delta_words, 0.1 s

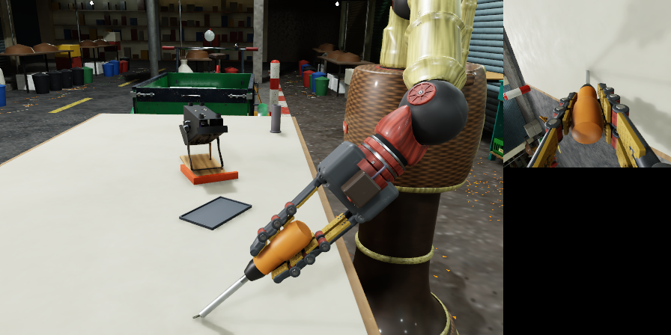R 33 289 496, -71 69 -9, 70 70 -11, 34. Base. Camera 400, 0 31 95, 100 -1 0

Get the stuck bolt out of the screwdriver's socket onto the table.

R left 1 tipaway 0 close 16 B500500500
